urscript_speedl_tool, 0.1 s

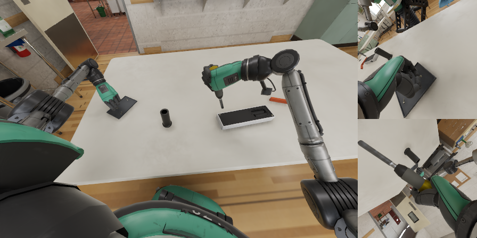R 85 268 396, -44 22 87, -77 41 -49, 0, tips 36 65 102, 20 36 71, 5 35 70, -9 31 65, -22 31 61. L -379 478 427, 2 100 -2, -62 3 78, 0, tips 18 -39 106, 19 -52 108, 7 -43 70, -10 -41 63, -22 -39 57. Base. Head 20 46. Camera 499, -4 81 58, 100 5 0

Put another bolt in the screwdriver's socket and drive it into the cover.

speedl(in_tool([-0.110, -0.007, -0.044, -0.04, -0.10, 0.15]), a=5) # right
rq_move(255) # right
set_thumb([0.000, 0.000, 0.000]) # right
set_index([0.000, 0.000, 0.000]) # right
set_middle([0.000, 0.000, 0.000]) # right
set_ring([0.000, 0.000, 0.000]) # right
set_little([0.000, 0.000, 0.000]) # right
speedl(in_tool([-0.010, 0.015, -0.042, -0.14, 0.11, -0.18]), a=5) # left
rq_move(255) # left
set_thumb([0.000, 0.000, 0.000]) # left
set_index([0.000, 0.000, 0.000]) # left
set_middle([0.000, 0.000, 0.000]) # left
set_ring([0.000, 0.000, 0.000]) # left
set_little([0.000, 0.000, 0.000]) # left
set_base([0.000, 0.000, 0.00])
set_head([0.00, 0.00])
